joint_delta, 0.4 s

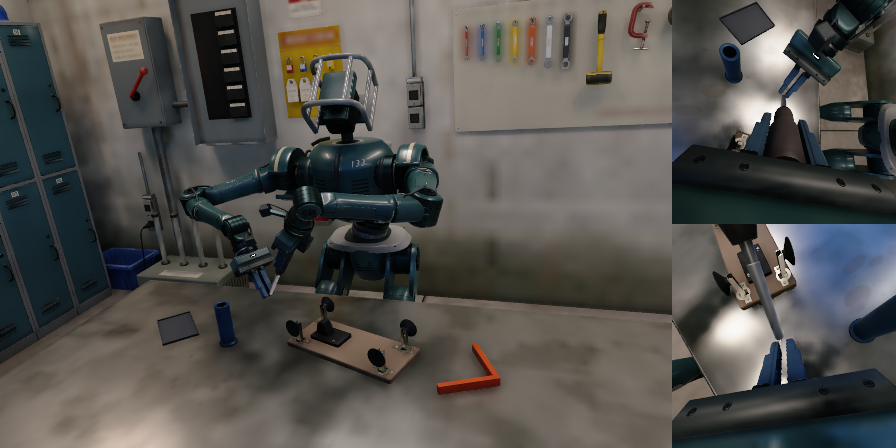R joints 73 59 -84 120 -102 49 0, 443 -124 82, 30 53 -80, 87 -49 0, 9. L joints 86 17 -73 70 -66 87 -41, 491 -29 210, -27 -54 -80, -96 17 22, 35. Torso joints 306. Base. Camera 1493 541 677, -87 -36 -32, -35 93 -10

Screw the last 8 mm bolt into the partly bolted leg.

R511510504506515520495501 L513507495512495505526465
